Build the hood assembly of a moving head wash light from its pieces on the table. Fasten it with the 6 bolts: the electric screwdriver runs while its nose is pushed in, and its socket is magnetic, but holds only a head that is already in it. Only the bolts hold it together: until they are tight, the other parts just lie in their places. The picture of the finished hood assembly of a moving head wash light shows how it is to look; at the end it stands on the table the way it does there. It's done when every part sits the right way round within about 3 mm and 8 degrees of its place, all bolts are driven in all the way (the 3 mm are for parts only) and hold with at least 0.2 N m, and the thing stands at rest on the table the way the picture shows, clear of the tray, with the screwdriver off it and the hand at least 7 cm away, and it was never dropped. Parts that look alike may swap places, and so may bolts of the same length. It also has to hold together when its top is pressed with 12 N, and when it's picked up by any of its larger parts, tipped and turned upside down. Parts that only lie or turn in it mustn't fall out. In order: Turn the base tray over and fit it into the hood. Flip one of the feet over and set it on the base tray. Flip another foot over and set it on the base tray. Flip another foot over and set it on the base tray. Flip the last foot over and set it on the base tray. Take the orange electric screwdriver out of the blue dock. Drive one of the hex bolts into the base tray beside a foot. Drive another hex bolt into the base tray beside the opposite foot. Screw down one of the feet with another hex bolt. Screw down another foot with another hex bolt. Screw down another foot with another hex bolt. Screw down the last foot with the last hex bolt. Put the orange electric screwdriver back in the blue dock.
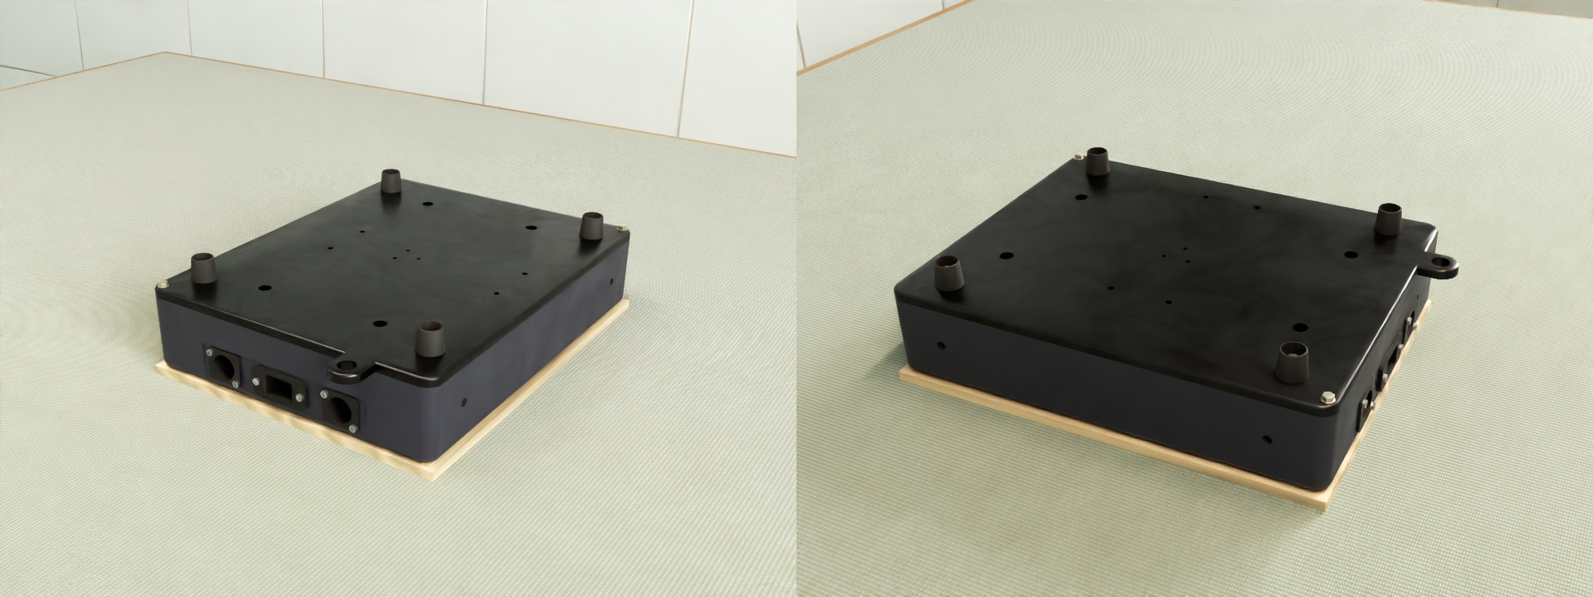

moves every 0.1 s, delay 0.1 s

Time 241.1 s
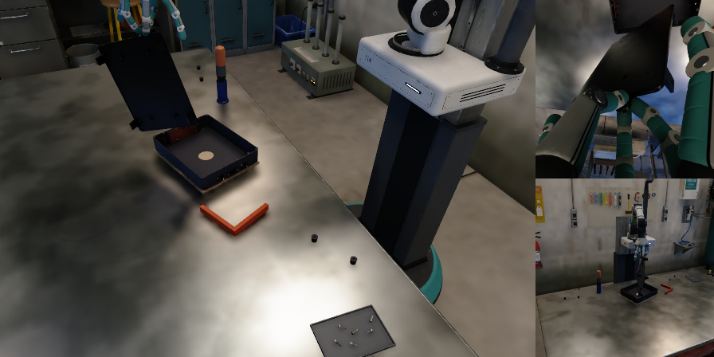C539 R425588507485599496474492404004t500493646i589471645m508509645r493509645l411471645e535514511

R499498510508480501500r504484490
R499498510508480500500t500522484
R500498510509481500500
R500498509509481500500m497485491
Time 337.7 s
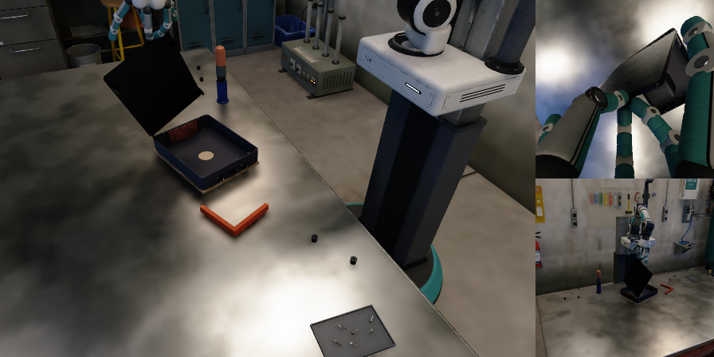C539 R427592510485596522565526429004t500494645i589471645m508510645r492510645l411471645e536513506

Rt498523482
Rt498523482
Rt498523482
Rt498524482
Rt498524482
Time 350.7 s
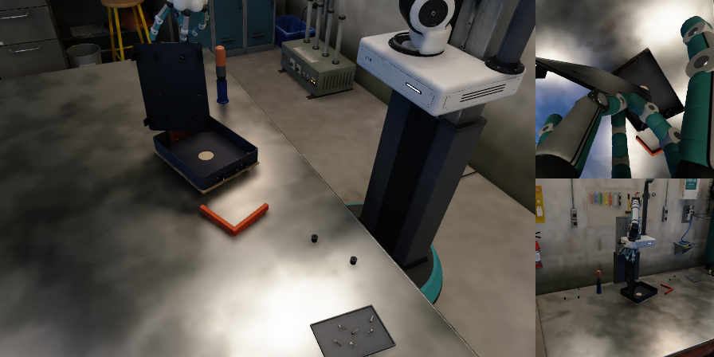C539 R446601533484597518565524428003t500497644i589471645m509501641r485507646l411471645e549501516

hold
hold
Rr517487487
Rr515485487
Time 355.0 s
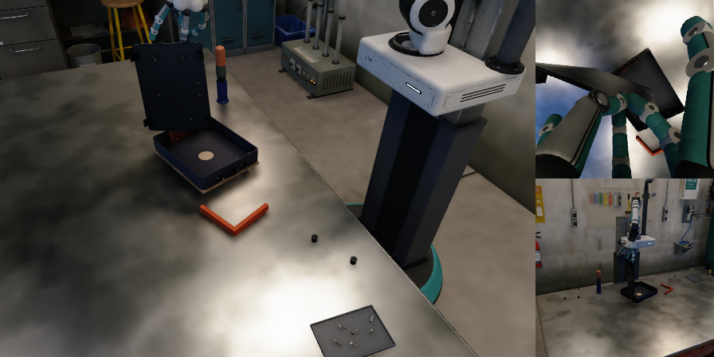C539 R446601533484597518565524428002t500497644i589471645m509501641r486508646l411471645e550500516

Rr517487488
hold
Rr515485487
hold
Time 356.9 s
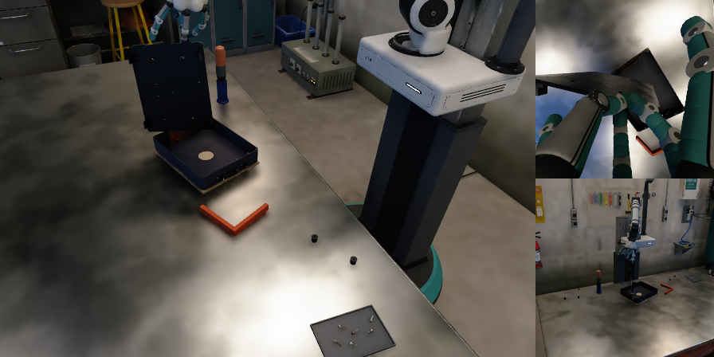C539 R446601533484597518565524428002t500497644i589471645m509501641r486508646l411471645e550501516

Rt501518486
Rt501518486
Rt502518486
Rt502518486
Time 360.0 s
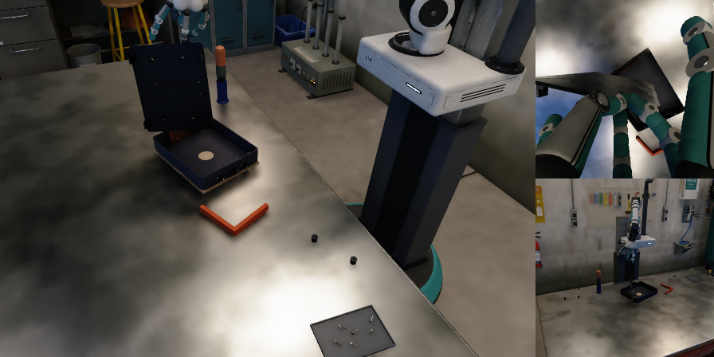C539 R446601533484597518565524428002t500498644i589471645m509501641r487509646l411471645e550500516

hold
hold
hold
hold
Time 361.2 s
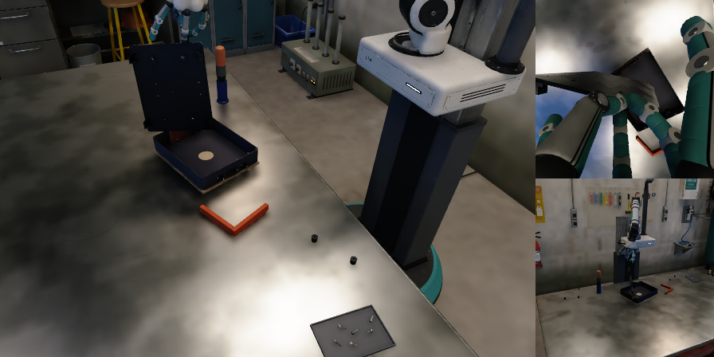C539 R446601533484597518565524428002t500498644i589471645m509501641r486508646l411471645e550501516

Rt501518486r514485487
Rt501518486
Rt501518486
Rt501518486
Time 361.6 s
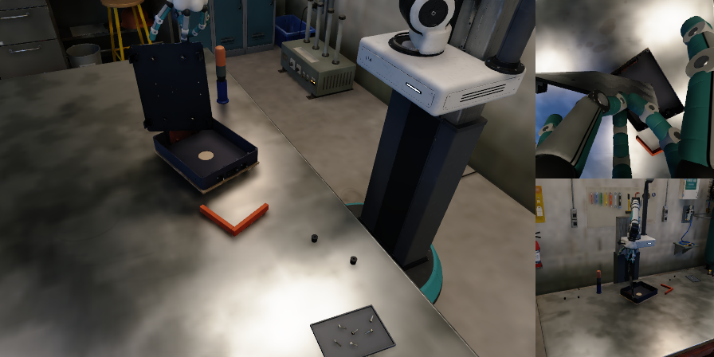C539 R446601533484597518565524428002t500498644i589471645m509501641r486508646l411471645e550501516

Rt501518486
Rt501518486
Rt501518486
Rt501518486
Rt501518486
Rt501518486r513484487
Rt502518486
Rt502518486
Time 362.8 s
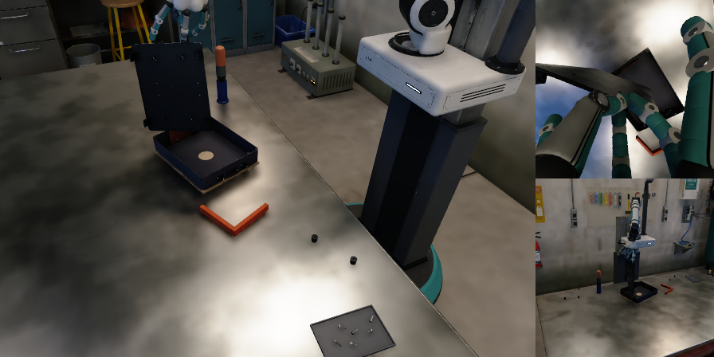C539 R446601533484597518565524428002t500498644i589471645m509501641r485507646l411471645e549501516

Rt502518486
Rt502518486
Rt502518486
Rt502518486
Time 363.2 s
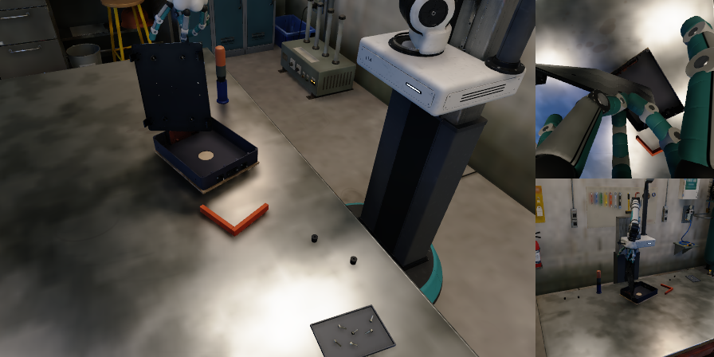C539 R446601533484597518565524428002t500498644i589471645m509501641r485507646l411471645e549501516

Rt502518486
Rt502518486
Rt502518486
Rt502518486
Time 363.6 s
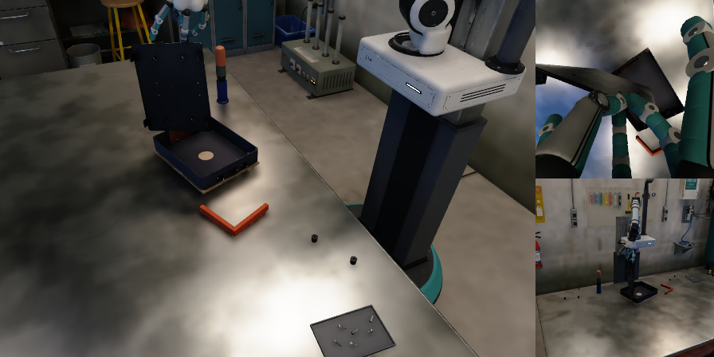C539 R446601533484597518565524428002t500498644i589471645m509501641r485507646l411471645e550501516

Rt502518486
Rt502518486
Rt502518486
Rt502518486
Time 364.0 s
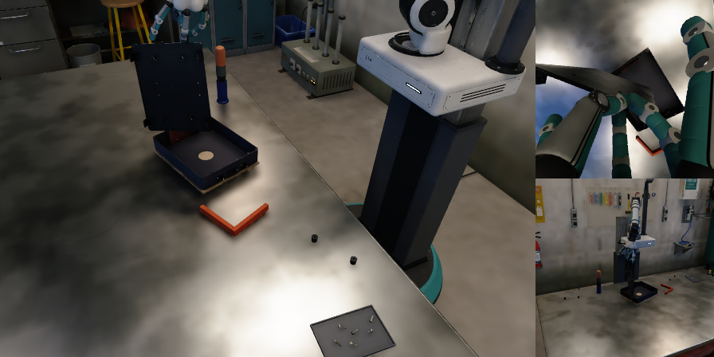C539 R446601533484597518565524428002t500498644i589471645m509501641r485507646l411471645e550501516

Rt502518486
Rt502518486
Rt502518486
Rt502518486
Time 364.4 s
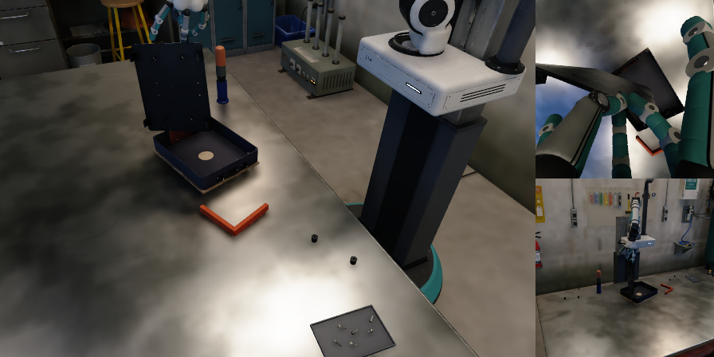C539 R446601533484597518565524428002t500498644i589471645m509501641r485507646l411471645e550501516

Rt502518486
Rt502518486
Rt502518486
Rt502518486
Rt502518486r514485487
Rt502518486
Rt502518486
Rt502518486
Rt502518486
Rt502518486
Rt502518486
Rt502518486
Rt502518486
Rt502518486
Rt502518486
Rt502518486r513485488
Rt502518486
Rt502518486
Rt502518486
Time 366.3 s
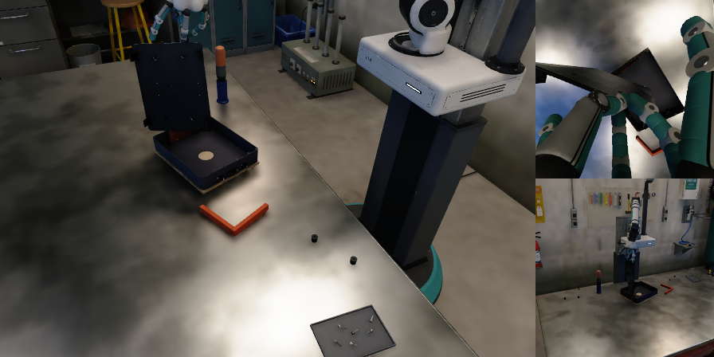C539 R446601533484597518565524428002t500498644i589471645m509501641r485507646l411471645e549501516

Rt502518486r514485488
Rt502518486
Rr519488488
hold
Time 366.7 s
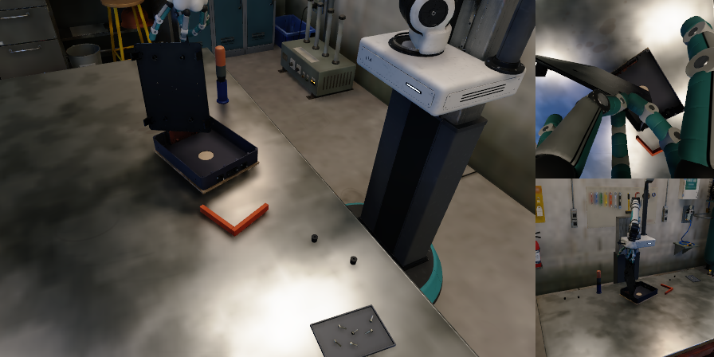C539 R446601533484597518565524428002t500498644i589471645m509501641r485507646l411471645e550501516

hold
hold
hold
hold
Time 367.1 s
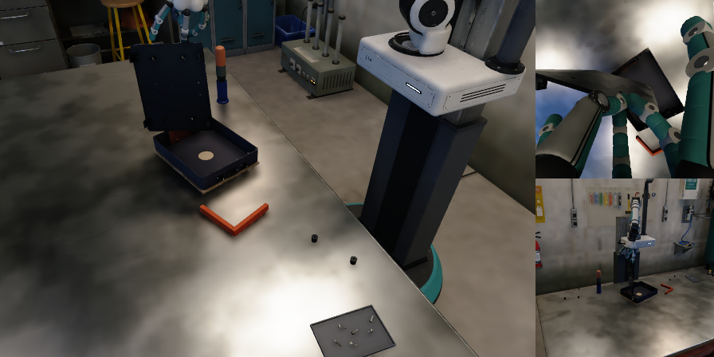C539 R446601533484597518565524428002t500498644i589471645m509501641r486508646l411471645e550500516

Rr516486487
hold
hold
hold
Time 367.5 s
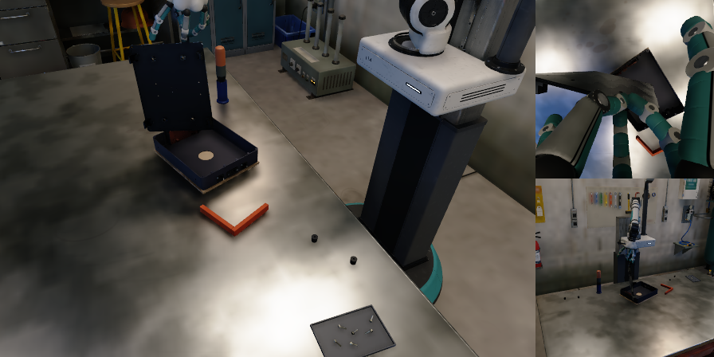C539 R446601533484597518565524428002t500498644i589471645m509501641r486508646l411471645e550500516

hold
Rr515486487
hold
hold
Rt501518486
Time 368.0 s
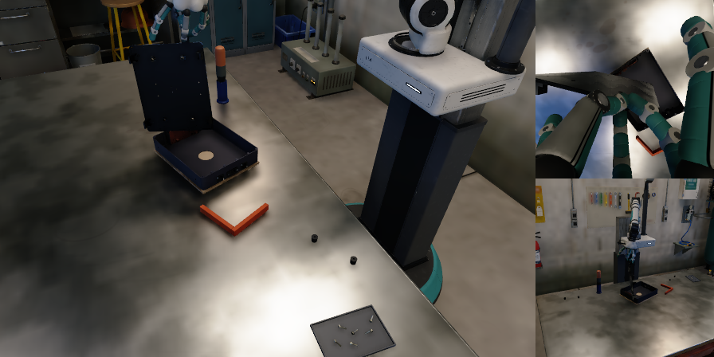C539 R446601533484597518565524428002t500498644i589471645m509501641r486508646l411471645e550500516

Rt501518486r515485488
Rt501518486
Rt501518486
Rt501518486
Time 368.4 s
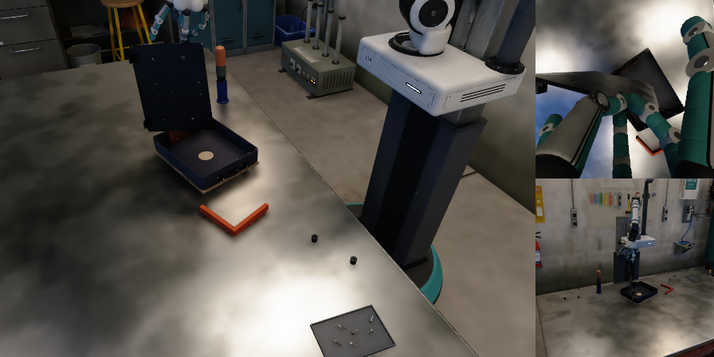C539 R446601533484597518565524428002t500498644i589471645m509501641r486508646l411471645e550500516

Rt501518486
Rt501518486
Rt501518486
Rt501518486
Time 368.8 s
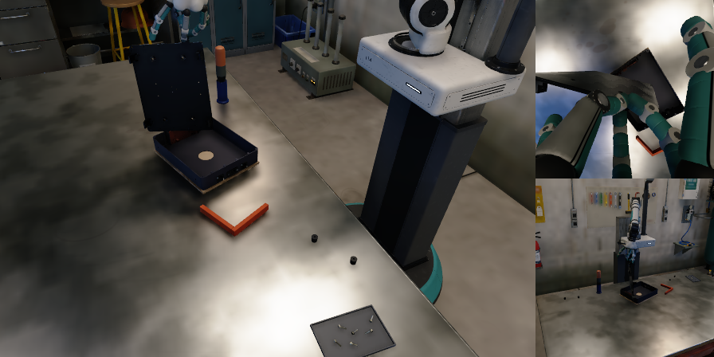C539 R446601533484597518565524428002t500498644i589471645m509501641r486508646l411471645e550500516

Rt501518486r514485487
Rt501518486
Rt501518486
Rt501518486
Rt501518486
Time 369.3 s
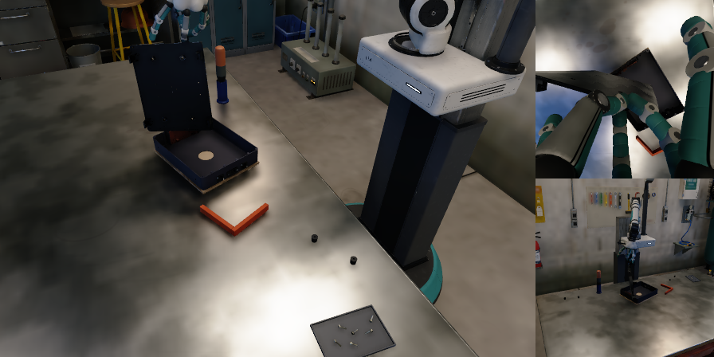C539 R446601533484597518565524428002t500498644i589471645m509501641r486508646l411471645e550501516

Rt501518486
Rt501518486
Rt501518486r514485488
Rt501518486
Rt501518486
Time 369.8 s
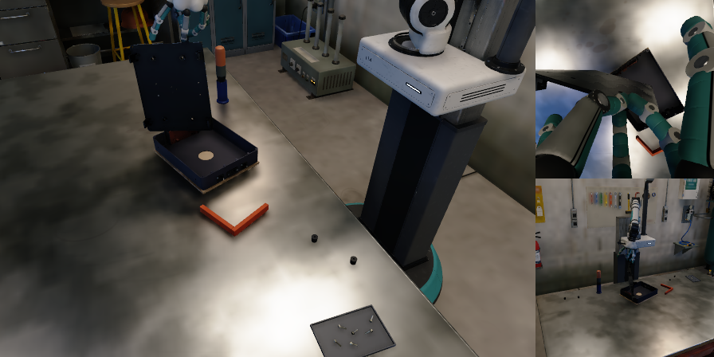C539 R446601533484597518565524428002t500498644i589471645m509501641r486508646l411471645e550501516

Rt501518486
Rt501518486
Rt501518486
Rt502518486
Rt502518486
Rt502518486
Rt502518486
Rt502518486
Rt502518486
Rt502518486
Rt502518486
Rt502518486
Rt502518486
Rt502518486r513485488
Rt502518486
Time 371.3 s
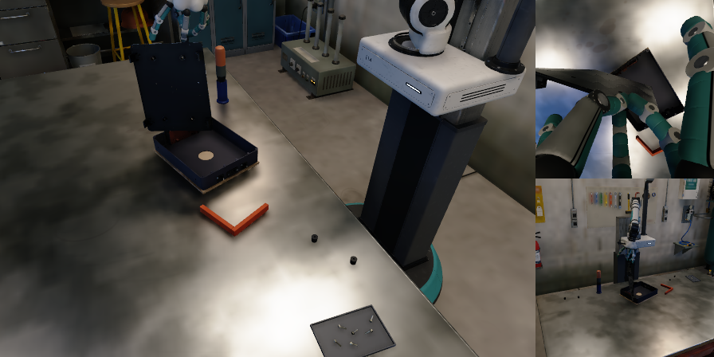C539 R446601533484597518565524428002t500498644i589471645m509501641r486508646l411471645e550501516

Rt502518486
Rt502518486
R501499499t502518486
R500499495501498499500t502518486r514485488
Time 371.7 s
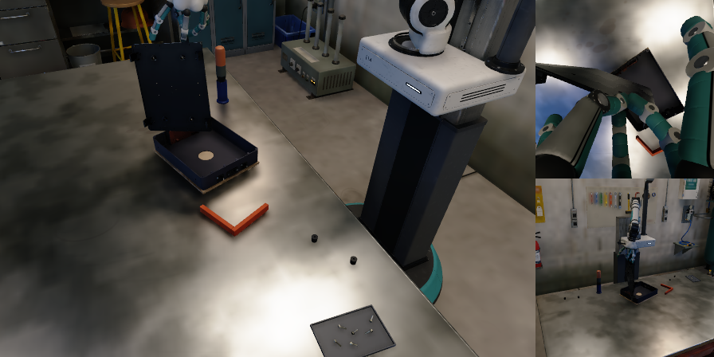C539 R446601533484597518565524428002t500498644i589471645m509501641r485507646l411471645e550501516

R499498491501496499500t502518486
R498497487501496500500t502518486
R499497485501495500500r519488487
R500498484502495499500r519488488
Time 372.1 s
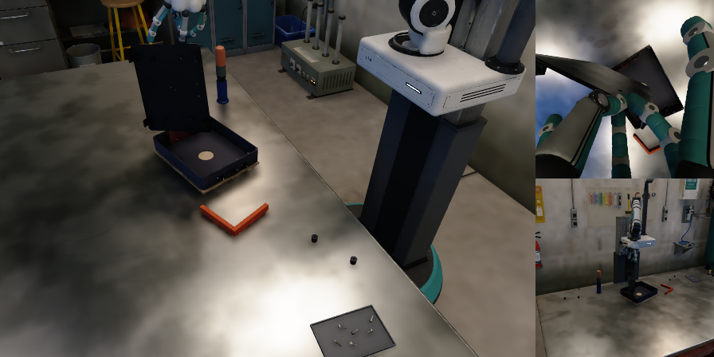C539 R445600528484597518569524431002t500498644i589471645m509501641r485507646l411471645e549501514

R501498485502495499500t500517487
R502499485501495500500
R503500485501494500500
R503500485501494499500
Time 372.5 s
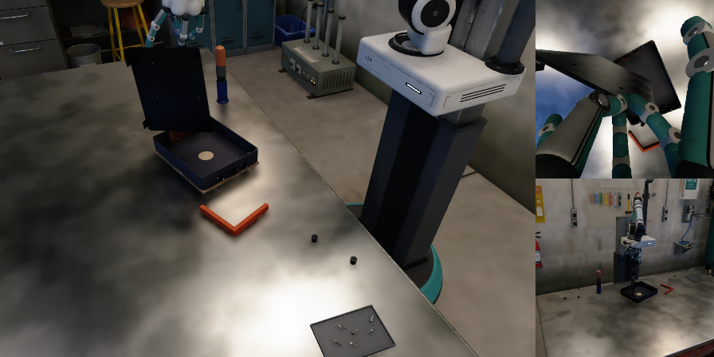C539 R445600522483597518574525438001t500499644i589471645m509501642r486507646l411471645e549500512

R503501485501495499500
R503502487501495500500
R504502487501495500500
R506503487501495500500
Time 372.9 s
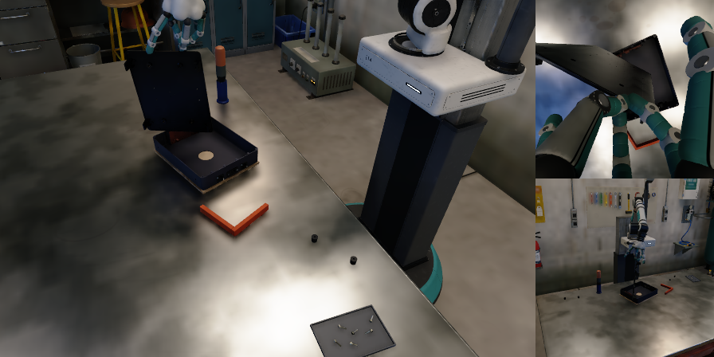C539 R446600515483597519579525444001t500499643i589471645m509501642r486507646l411471645e550500509

R507504488502495500500
R507504489503495500500
R507505489504495500500
R507504490505495501500
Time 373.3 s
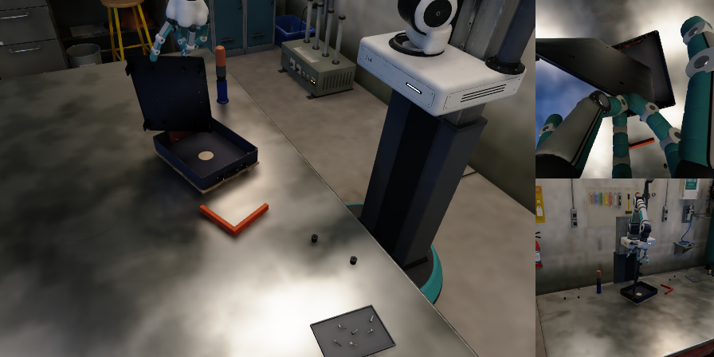C539 R449602509481596521584527452001t500500643i589471645m509502642r486507646l411471645e552499506

R507504490506496501500
R507504491507496501500
R508505491506496501500
R507505493505496501500
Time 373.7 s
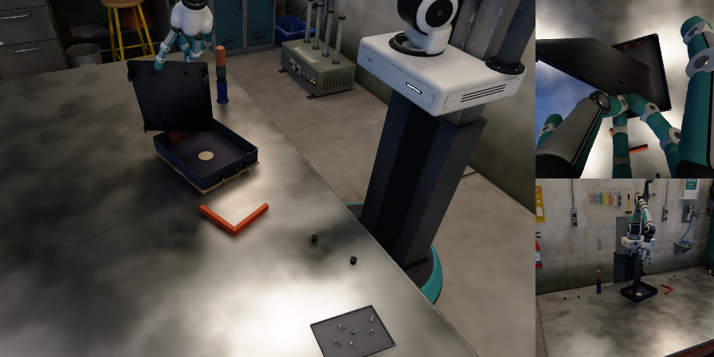C539 R451603505478594528586532460001t500500643i589471645m509502642r486508646l411471645e554498504

R506504496504497501500
hold
hold
hold
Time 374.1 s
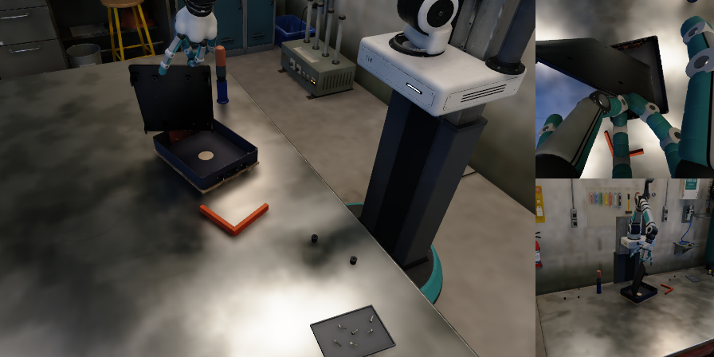C539 R453605503476592531587535464001t500500643i589471645m509502642r487508646l411471645e555497502

hold
hold
hold
hold
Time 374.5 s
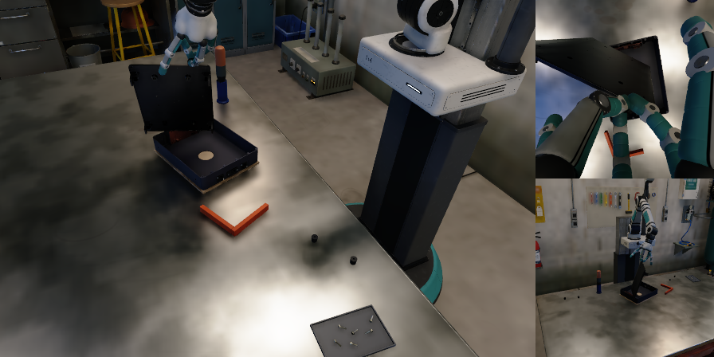C539 R453605503476592531587535464001t500500643i589471645m509502642r487508646l411471645e555497502

hold
hold
hold
hold
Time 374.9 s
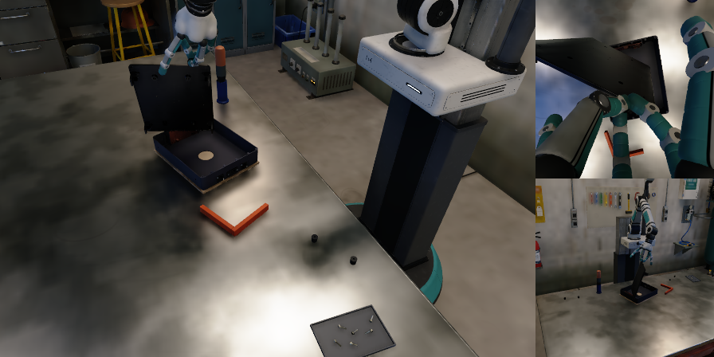C539 R453605503476592531587535464001t500500643i589471645m509502642r487508646l411471645e555497502

hold
hold
hold
hold
hold
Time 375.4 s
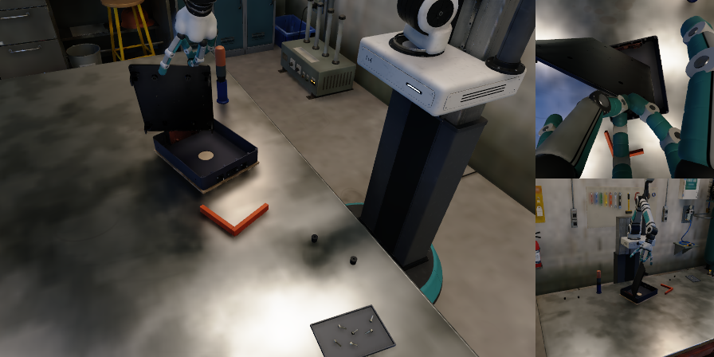C539 R453605503476592531587535464001t500500643i589471645m509502642r487508646l411471645e555497502

hold
hold
hold
hold
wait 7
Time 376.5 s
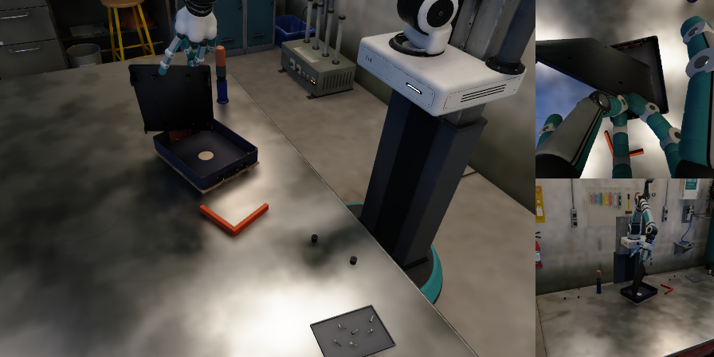C539 R453605503476592531587535464001t500500643i589471645m509502642r487508646l411471645e555497502

hold
hold
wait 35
R500501501501499500500
R501502498502497499500
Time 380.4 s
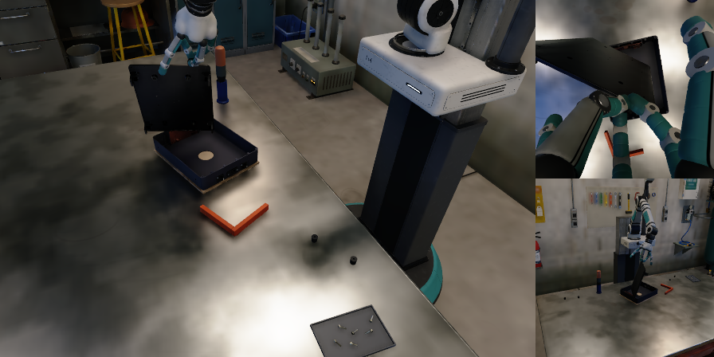C539 R453605503476592531587535464001t500500643i589471645m509502642r487508646l411471645e555497502

R502504495503495499500
R502506493504494500500
R503508492505493500500
R504509491505493499500
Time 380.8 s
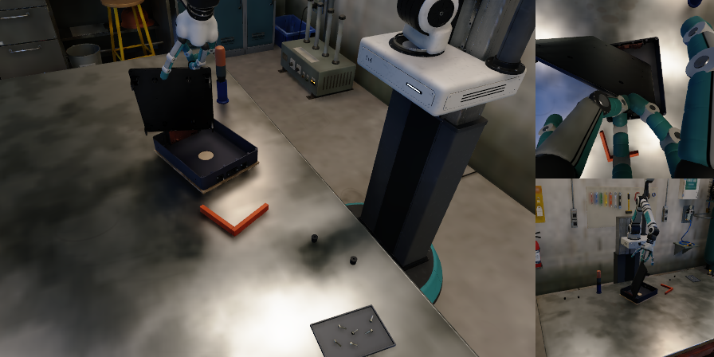C539 R454606501475591533589535472001t500500643i589471645m510502642r487508646l411471645e555498501

R505509492505493499500
R506509493504492500500
R508507493504492501500r516486487
R510506493505493501500m487494493
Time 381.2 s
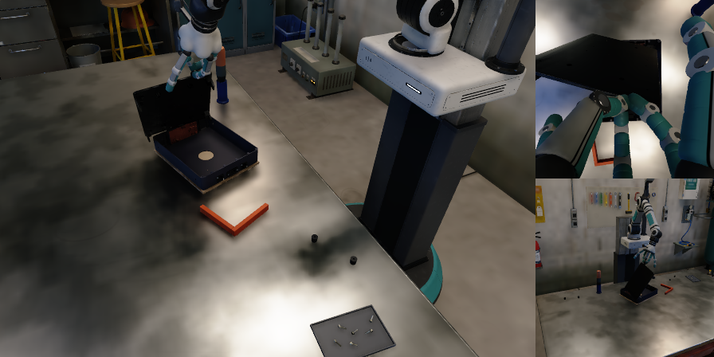C539 R455610497472589537592536484001t500500643i589471645m509502642r488510647l411471645e555498498

R510506492506494501500r514483486
R510506493506494502500
R509506494506494502500
R508505497505495501500
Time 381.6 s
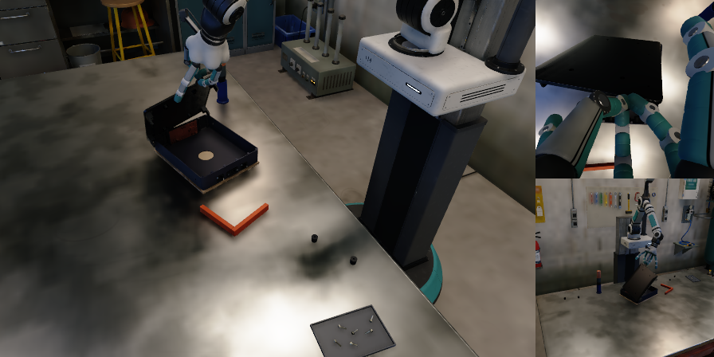C539 R459614493466585541592538497001t500499643i589471645m509502642r488510647l411471645e556498495

R506503498504497501500
R503500499
hold
hold
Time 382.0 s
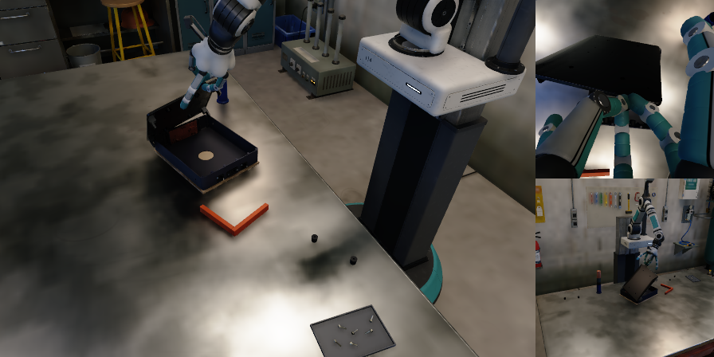C539 R461616492463582544592540504001t500499643i589471645m509502642r488510647l411471645e556498494

hold
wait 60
R504501499
R507505496501500502500
R510509493503500503500
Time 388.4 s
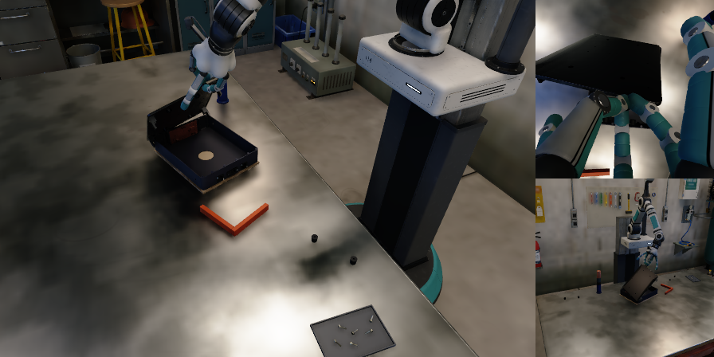C539 R461616492462582544592540504001t500499643i589471645m509502642r488510647l411471645e556498493

R513513491504501504500
R514515491504501504500
R514515490504501505500
R513516490504501505500
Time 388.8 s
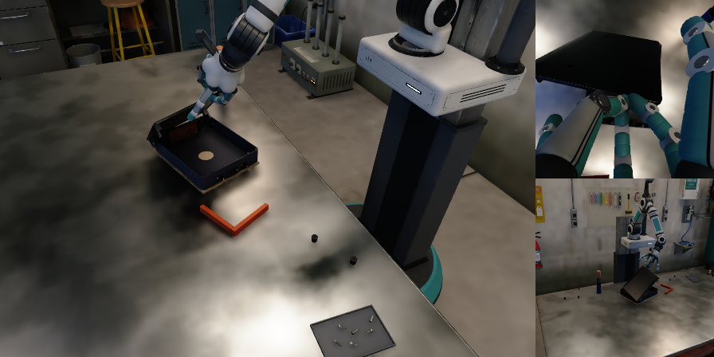C539 R467623487458576549589546505001t500499643i589471645m509502642r488510647l411471645e555501488

R513516491504501504500
R512516491504501504500
R512517491504500504500
R512519491504500504500
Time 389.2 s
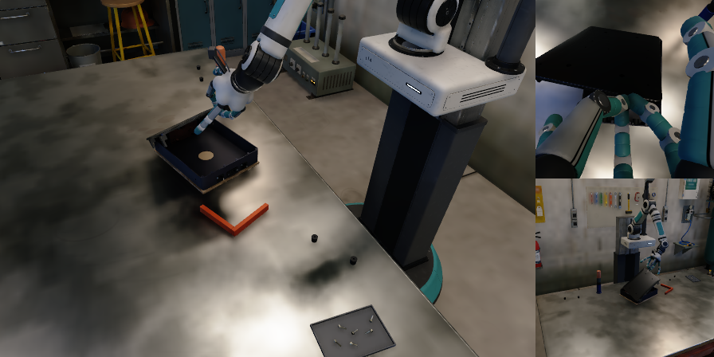C539 R471630484454571554586551507001t500500643i589471645m509502642r488510647l411471645e553504483

R511519492504501504500
R510519493504501505500
R509519493504501505500
R509520493504501504500
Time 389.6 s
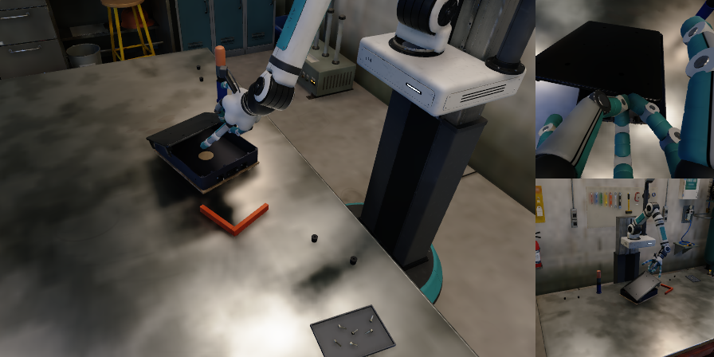C539 R475639480450564559582556510001t500500643i589471645m509502642r488510647l411471645e550510475

R509521494504501504500
R508521494505500504500
R508521496505500504500
R507521496504500504500
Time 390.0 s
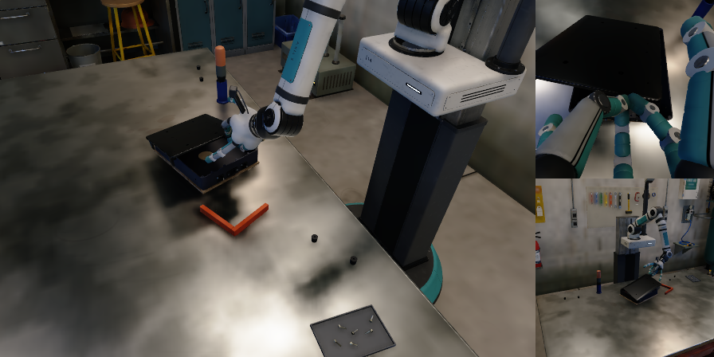C539 R478648477447556563579560513001t500500643i589471645m509502642r488510647l411471645e546520467

R507522497504501504500
R506519499503501504500
R504515500502500503500
R502508500501500501500
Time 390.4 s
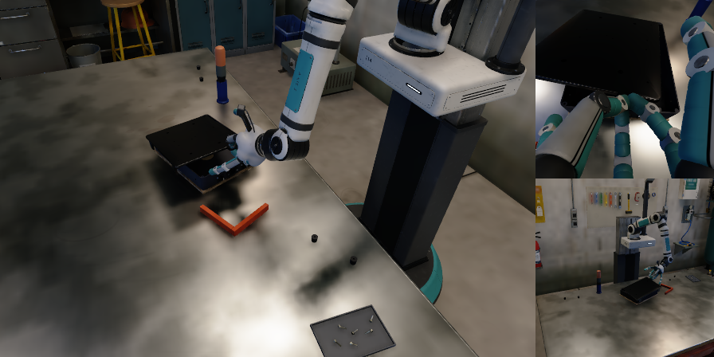C539 R480658476444549567575564516001t500500643i589471645m510502642r488510647l411471645e543532459

hold
R501499501500500500500
hold
hold
